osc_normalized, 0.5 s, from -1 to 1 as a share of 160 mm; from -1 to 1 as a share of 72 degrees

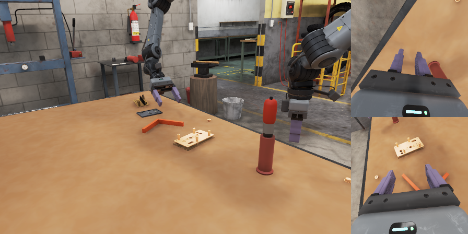R 330 -186 113, 5 82 -57, 100 -6 0, 80. L 154 293 75, 0 0 -100, 84 55 -1, 32. Base. Camera 819 714 400, -47 -82 -33, -86 51 -4

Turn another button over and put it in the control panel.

[0.000, 0.000, 0.000, 0.000, 0.000, 0.000, -0.70, -0.021, 0.694, -0.046, 0.001, 0.000, -0.299, 0.31, 0.000, 0.000, 0.000]
